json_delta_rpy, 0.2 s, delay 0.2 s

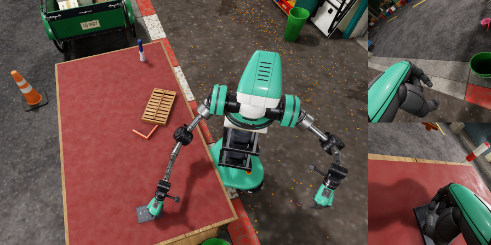R 698 -441 8, 3 -1 -100, 94 -34 3, 2, tips 17 34 106, 18 60 108, 7 43 74, -10 40 66, -21 39 59. L 542 350 261, 0 -1 -100, -96 26 0, 14, tips 15 -26 124, 15 -67 126, 6 -43 75, -10 -40 66, -21 -39 59. Base. Camera 1068 -175 1579, -55 -13 -83, -21 98 -2

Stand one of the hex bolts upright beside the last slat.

{"right": {"grip": 0.02}}
